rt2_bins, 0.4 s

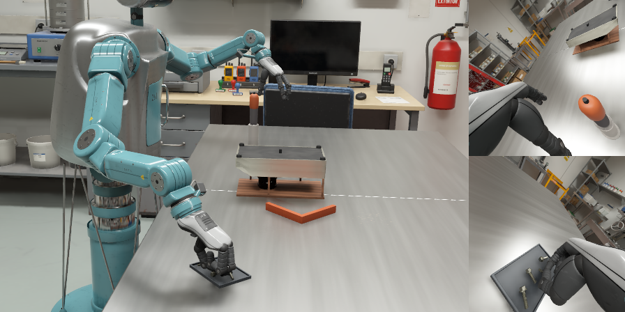R 423 -714 763, 3 4 -100, 80 -60 0, 0, tips 18 42 104, 19 52 105, 7 43 68. L 498 401 953, 0 0 -100, -82 58 0, 96, tips 15 12 123, 21 -106 124, 4 -106 125. Base. Camera 553 -1827 1323, -8 96 -26, 100 9 2

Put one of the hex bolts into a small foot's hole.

0 127 128 127 128 128 128 239 127 119 131 126 135 130 127 129 131 128 128 128 128 128 128 0 128 128 128 128 128 128 128 128 128 128 128 128
